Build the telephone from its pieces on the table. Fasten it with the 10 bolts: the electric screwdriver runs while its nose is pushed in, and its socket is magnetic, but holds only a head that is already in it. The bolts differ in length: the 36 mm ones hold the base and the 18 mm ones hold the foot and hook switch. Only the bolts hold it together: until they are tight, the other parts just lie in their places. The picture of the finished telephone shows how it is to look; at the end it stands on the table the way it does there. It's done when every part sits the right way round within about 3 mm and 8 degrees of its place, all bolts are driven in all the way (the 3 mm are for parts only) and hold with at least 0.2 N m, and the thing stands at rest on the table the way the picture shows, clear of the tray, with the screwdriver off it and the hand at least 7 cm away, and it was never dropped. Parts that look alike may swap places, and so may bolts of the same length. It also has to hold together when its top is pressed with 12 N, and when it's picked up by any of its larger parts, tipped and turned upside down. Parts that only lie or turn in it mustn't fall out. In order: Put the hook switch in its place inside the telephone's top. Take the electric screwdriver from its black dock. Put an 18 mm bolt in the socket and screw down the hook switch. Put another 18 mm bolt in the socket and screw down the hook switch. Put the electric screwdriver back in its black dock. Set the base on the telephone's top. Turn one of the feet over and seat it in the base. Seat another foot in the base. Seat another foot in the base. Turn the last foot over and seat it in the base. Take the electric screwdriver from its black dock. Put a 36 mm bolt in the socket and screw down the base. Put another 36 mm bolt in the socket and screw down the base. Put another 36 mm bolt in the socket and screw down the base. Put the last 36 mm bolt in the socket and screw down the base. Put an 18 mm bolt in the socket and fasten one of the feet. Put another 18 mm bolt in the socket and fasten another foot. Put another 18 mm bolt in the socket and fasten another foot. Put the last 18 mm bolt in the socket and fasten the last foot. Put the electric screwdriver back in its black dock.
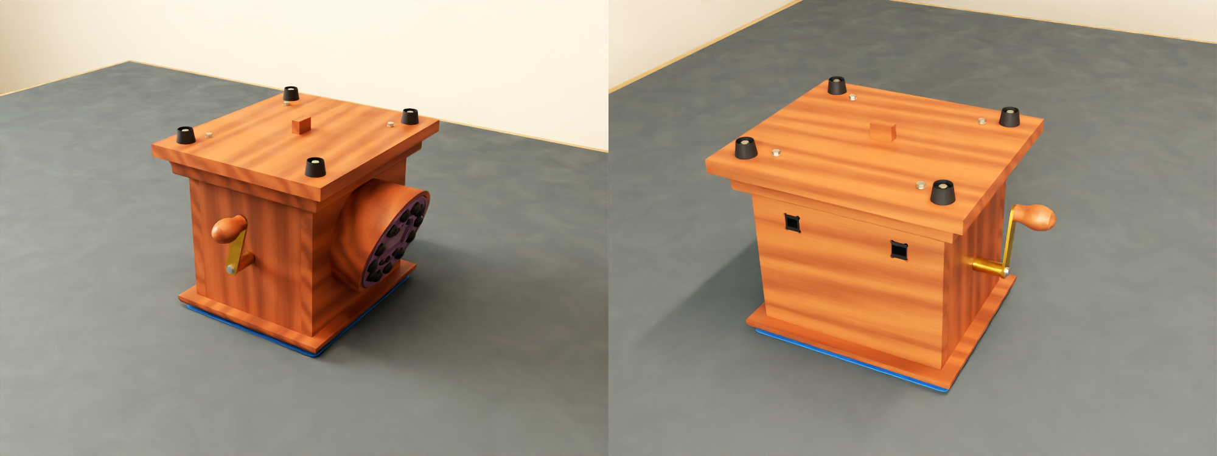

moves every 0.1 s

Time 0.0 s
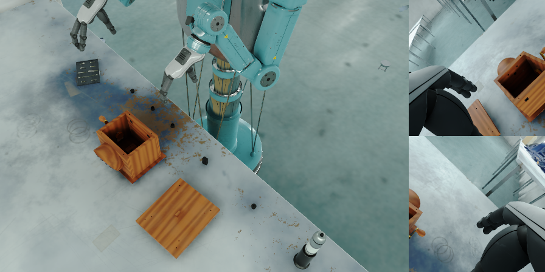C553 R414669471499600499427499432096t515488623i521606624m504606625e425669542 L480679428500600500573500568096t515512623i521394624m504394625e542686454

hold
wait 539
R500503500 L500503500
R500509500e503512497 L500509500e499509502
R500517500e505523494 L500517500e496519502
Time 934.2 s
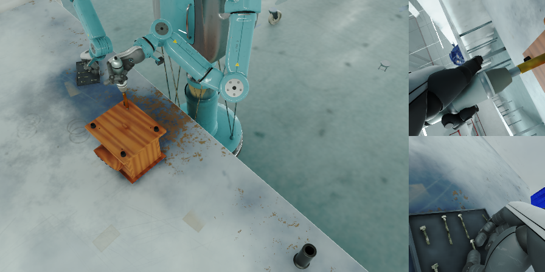C553 R376758530496600502426496567001t518535606i518559608m506543574e378667564 L434681429493534406599509496000t565404579i521469576m505469565e521694445

R501504501t500500499i500498499 L493488508500502500500
Rt500503498i500496498m500500499 L491488511500502500500
Rt501506497i501494497m500500497 L489489515500502500500
Rt501506498 L486489518500503500500
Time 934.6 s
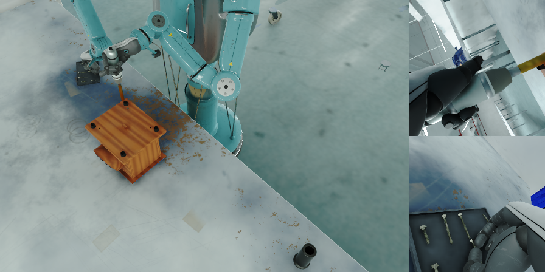C553 R376759530497600502426496567000t518539604i519555605m506543572e378668564 L429676434490534406599509492000t565404579i521469576m505469565e514693446

R500502500500500499500i501496499m500500497 L485490519501504500500
Ri500497500m500500497 L484490520501504500500e477496505
Rt500503499m500500497 L483490521500504500500
R501502500i500496499m500500497 L482490521500504500500
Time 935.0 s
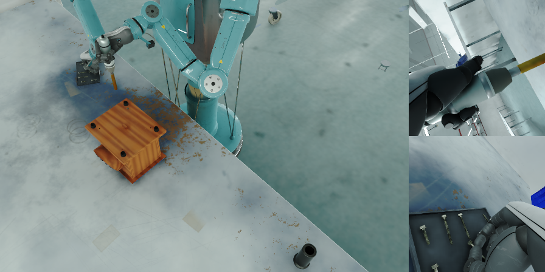C553 R376759530497600502426496567000t518540604i519554606m506543568e378668564 L422672443484533407599509487000t565404579i521469576m505469565e505692448

R501502500t500504499i501496499m500500497 L483491521501504500500
Rm500500497 L483491521501504500500
Rm500500497 L483490522500504500500
Rt500505498i500495498m500501498 L483490522500504500500
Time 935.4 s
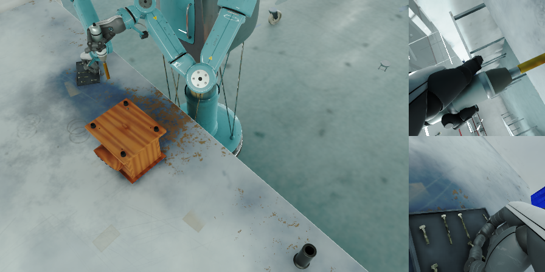C553 R376759530497600502426496567000t518540604i520554606m506543564e378668564 L415668451479533408598509481000t565404579i521469576m505469565e495691453

L484490521501504500500
Rm500501499 L483491521501504500500
R501502500i501495498m500501499 L483491521500504500500
L483490521500504500500
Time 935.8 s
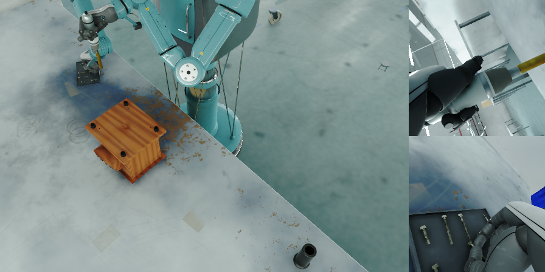C553 R376759530497600502426496567000t518540604i519554606m506545563e378668564 L407664460475533409597509476000t565404579i521469576m505469565e486689457

L484491520501504500500
R501501500 L485493519501504500500
L487496516500503499500
R501500500 L489498514500503500500
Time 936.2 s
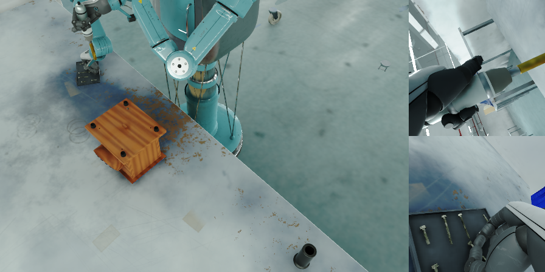C553 R376758530497600502426496567000t518540605i519553606m506545563e378667564 L402662467471534410596508472000t565404579i521469576m505469565e480687462

R501498500 L492499510e493494501
R500496500 L494500507e495492496
R500496500t501503499i501496498 L497502504501501499500
R500497500t501504498 L499503502e499495494
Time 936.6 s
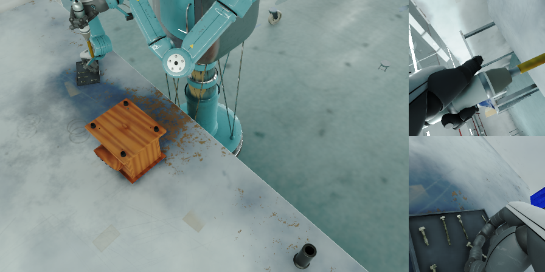C553 R376757530497600502426497567000t518540605i520553607m506545563e377667565 L399662470469534411595508470000t565404579i521469576m505469565e478684462

Ri501495497
Rt501505498i501494497
hold
hold
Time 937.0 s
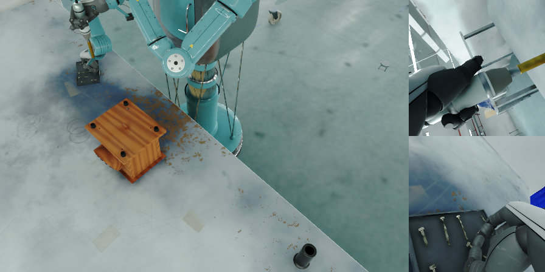C553 R376757530497600502426497567000t518540605i520552607m506545563e377667565 L399663470469534411595508470000t565404579i521469576m505469565e477684460

Rt500506497
L500500500500500500500
hold
hold
hold
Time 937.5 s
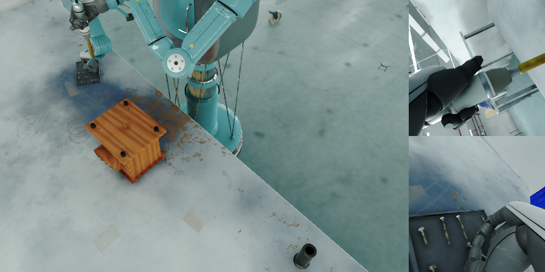C553 R376757530497600502426497567000t518541605i520552607m506545563e377667565 L399663470469533411595508470000t565404579i521469576m505469565e478684460

R500498500t501505498i500495497
R500491500t501503498i500496497
R500485500i500497498
R500489500t500502499i500498498
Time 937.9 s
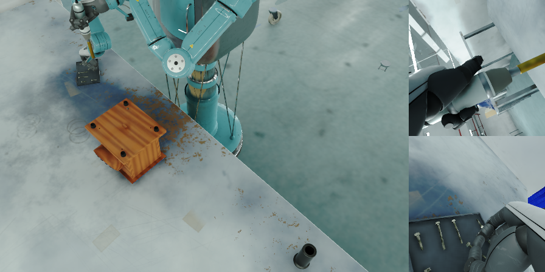C553 R376753530497600502426497567000t518540605i520552607m506545563e376665566 L399663470469533411595508470000t565404579i521469576m505469565e478684460

Rm500500501
Rt500501500m500500502
R500500500i500498499
Ri500499499m500499502
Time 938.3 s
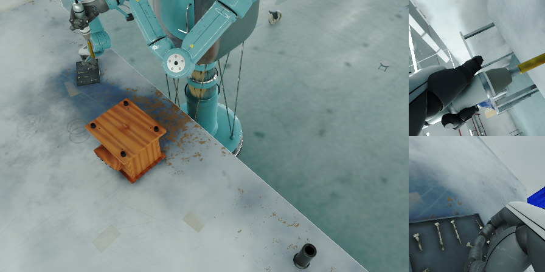C553 R376753530497600502426497567000t518540605i519553607m506545564e376664566 L399663470469533411595508470000t565404579i521469576m505469565e478684460

Rm500499502
Ri500498499
Rm500500502
hold
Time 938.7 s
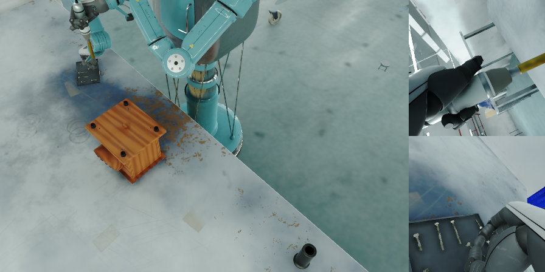C553 R376753530497600502426497567000t518540606i519553607m506544567e376664566 L399663470469533411595508470000t565404579i521469576m505469565e478684460

hold
Rm500500501
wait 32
R500499500
R501495499500499500500
R501491498499498500500
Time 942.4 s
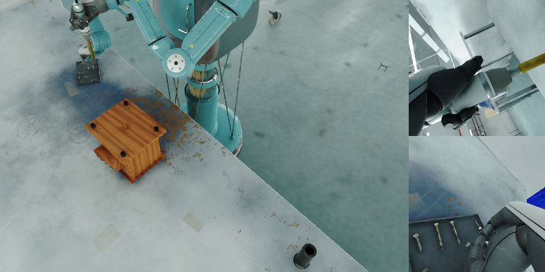C553 R376752530497600502426497567000t518540606i519553607m506544567e376664566 L399663470469533411595508470000t565404579i521469576m505469565e478684460

R501489495498495498500
R501491493497491497500
R502496489495487496500
R502501487494485495500e496492505
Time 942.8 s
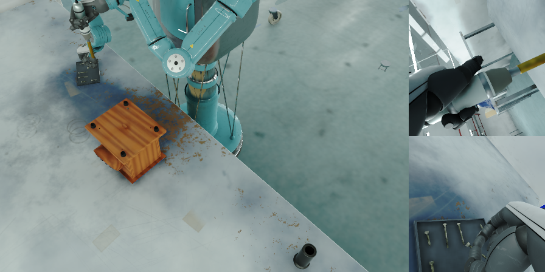C553 R377749526502600497416504555000t518540606i519553607m506544567e374661568 L399663470469533411595508470000t565404579i521469576m505469565e478684460

R503502486494484494500
R505502487495483493500
R506502487495483493500
R506502487494483494500
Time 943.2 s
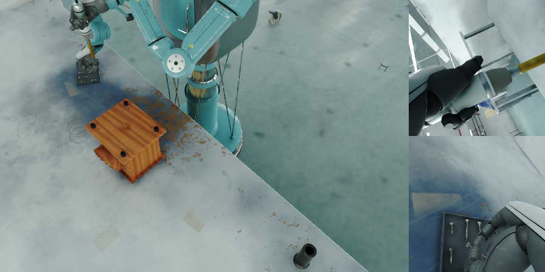C553 R380750520513599491407515532000t518540606i519553607m506544567e373659570 L399663470469533411595508470000t565404579i521469576m505469565e477684460

R507501486493484494500
R508501486493484494500
R508501486492484494500e498495506
R509500486492484495500
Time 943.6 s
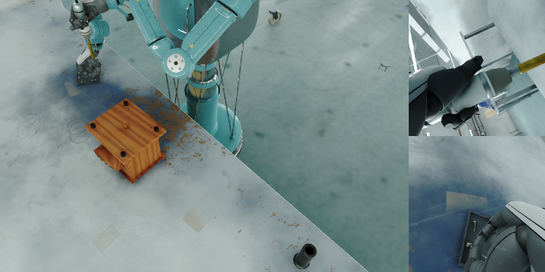C553 R384750514524596486404525508000t518540606i519553607m506544567e372657573 L399663470469533411595508470000t565404579i521469576m505469565e478684460

R509499486492485495500
R509499485491485494500
R509498484489486494500
R510497484488487494500
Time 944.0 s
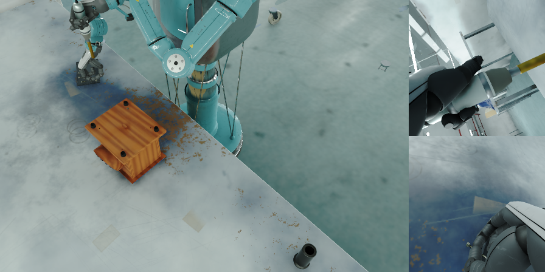C553 R388749507535591479407532483000t518540606i519553607m506544567e372657577 L399663470469533411595508470000t565404579i521469576m505469565e478684460

R511496484487488494500
R511496484487489494500
R511495484486491494500e501504508
R510494483484493494500
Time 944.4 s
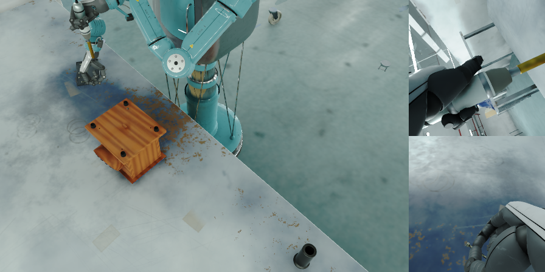C553 R394747500547583469414535463000t518540606i519553607m506544567e372658580 L399663470469533411595508470000t565404579i521469576m505469565e478684460

R510492484483494494500
R509491485483495494500
R508490486483496494500
R508490486483497493500
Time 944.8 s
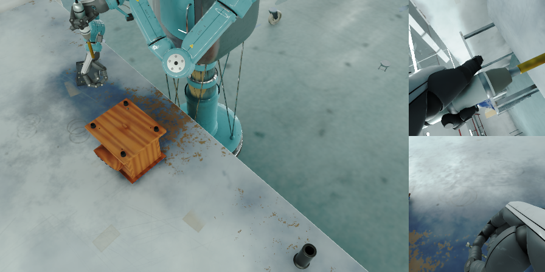C553 R398742493557569454420532449000t518540606i519553607m506544567e373663586 L399663470469533411595508470000t565404579i521469576m505469565e478684460

R507489486482499493500
R507488487482500494500
R506488489482500494500
R505487489482500493500
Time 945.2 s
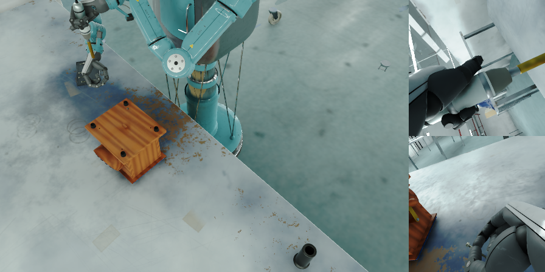C553 R401737487563549440424526440000t518540606i519553607m506544567e378673593 L399663470469533411595508470000t565404579i521469576m505469565e478684460

R504487490482500493500 Lm500497493
R504486491482500493500
R503486493482501493500
R502485494482501493500
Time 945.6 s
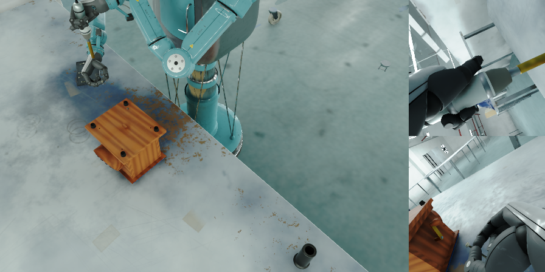C553 R403730483567526431426518435000t518540606i519553607m506544567e388686598 L399663470469533411595508470000t565404579i521469576m505469564e478684460

R501485495482502494500
R501485495482502494500
R501486496483501493500e530525496
R501486496483500493500
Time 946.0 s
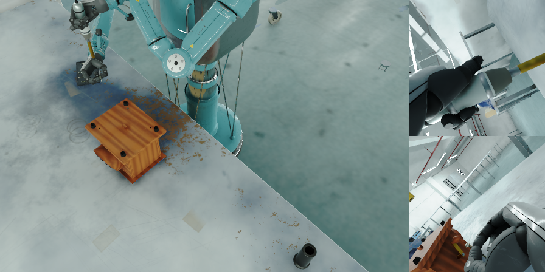C553 R403723482568502427427509432000t518540606i519553607m506544567e400696599 L399663470469533411595508470000t565404579i521469576m505469564e478684460

R502487498483500494500
R502487499485500494500
R501490499489500496500
R500494499493500497500
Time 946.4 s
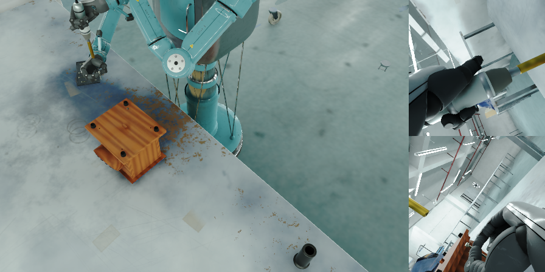C553 R404717481568483428427501431000t518540606i519553607m506544567e408702596 L399663470469533411595508470000t565404579i521469576m505469564e478684460

R500498500
hold
hold
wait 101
Rt499500500
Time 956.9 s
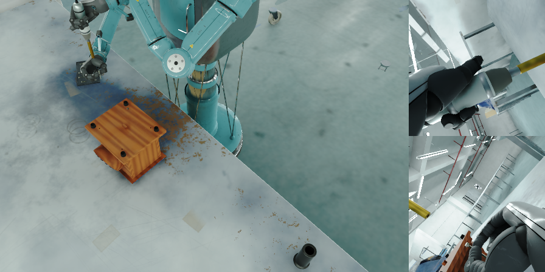C553 R404717481567481428427501431000t518540606i519553607m506544567e409703595 L399663470469533411595508470000t565404579i521469576m505469564e478684460

hold
hold
Rt500501500
hold
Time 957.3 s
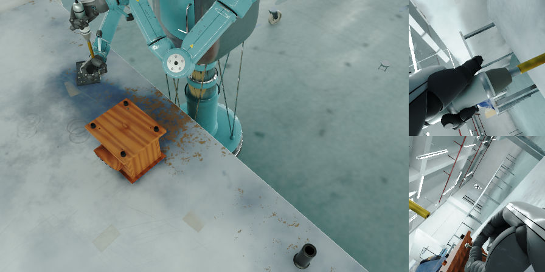C553 R404717481567481428427501431000t517540606i519553607m506544567e409703595 L399663470469533411595508470000t565404579i521469576m505469564e478684460

hold
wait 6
R500499500
R500496500
R499492500499498500500
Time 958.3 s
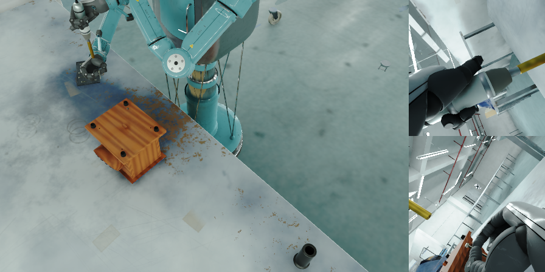C553 R404716481568481429428501431000t517540606i519553607m506544567e409703595 L399663470469533411595508470000t565404579i521469576m505469564e478684460

R497487501499496500500
R495482501500495500500
R494479501500495500500
R494479501500495500500
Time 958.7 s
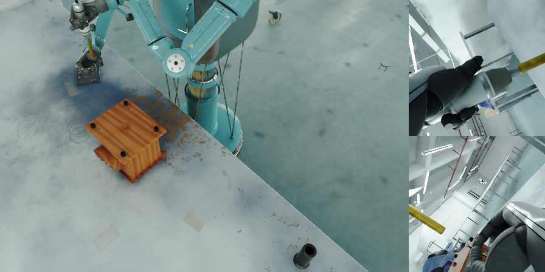C553 R402710482572481433432501427000t517540606i519553607m506544567e403699596 L399663470469533411595508470000t565404579i521469576m505469564e478684460

R496482501500496500500
R498485501500497500500
R499490501
R500494500
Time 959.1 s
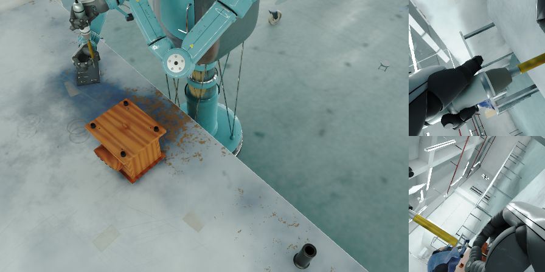C553 R401703482575481436435501424000t517540606i519553607m506544567e398695597 L399663470469533411595508470000t565404579i521469576m505469564e478684460

R500497500
hold
hold
Rt501501500
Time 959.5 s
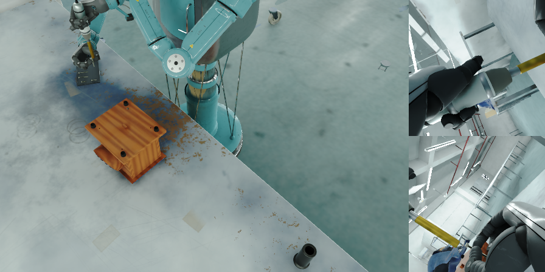C553 R401703482575481436435501424000t517540606i519553607m506544567e398695598 L399663470469533411595508470000t565404579i521469576m505469564e478684460

hold
hold
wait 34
Rt500501500
hold
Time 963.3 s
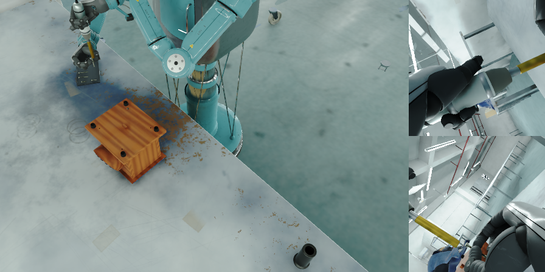C553 R401703482575481436435501424000t518540606i519553607m506544567e398695598 L399663470469533411595508470000t565404579i521469576m505469564e478684460

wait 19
R501499499
R502499499
R503498498
R504498497500499500500
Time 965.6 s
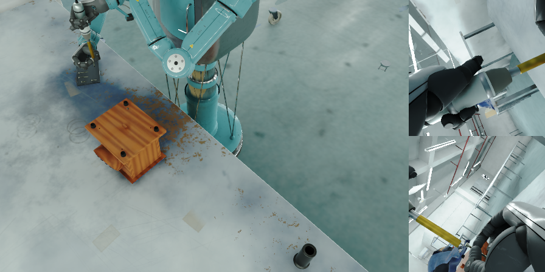C553 R402702482575481436435501424000t518540606i519553607m506544567e398695597 L399663470469533411595508470000t565404579i521469576m505469564e478684460

R504497497
R503497498
R502496499
R501497499500499501500
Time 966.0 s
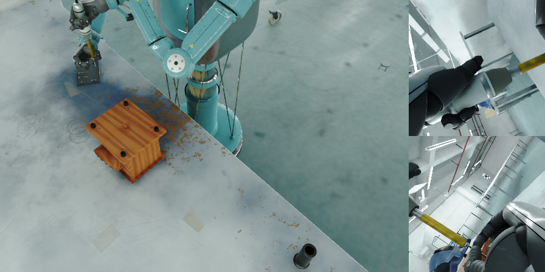C553 R403701481575481437436501423000t518540606i519553607m506544567e397695597 L399663470469533411595508470000t565404579i521469576m505469564e478684460

R501497499500498501500
R500498500500497500500
R500499500500496500500
R500500500500495500500
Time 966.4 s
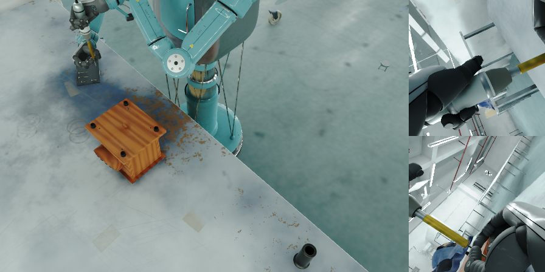C553 R403700481578481440439500421000t518540606i519553607m506544567e395693596 L399663470469533411595508470000t565404579i521469576m505469564e478684460

R500500500500496500500
hold
R501500501500501500500
R501500501500503500500
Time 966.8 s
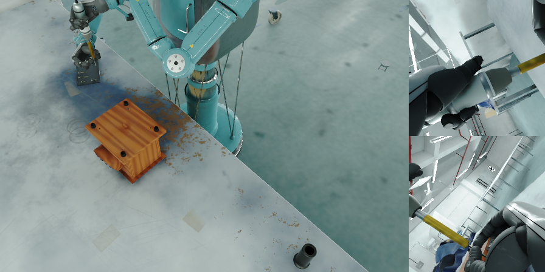C553 R403700481579481442441500419000t518540606i519553607m506544567e394693595 L399663470469534411595508470000t565404579i521469576m505469564e478684460

R500499501500505500500
R499499501500506500500
R499500500500507500500
R500500499500507500500
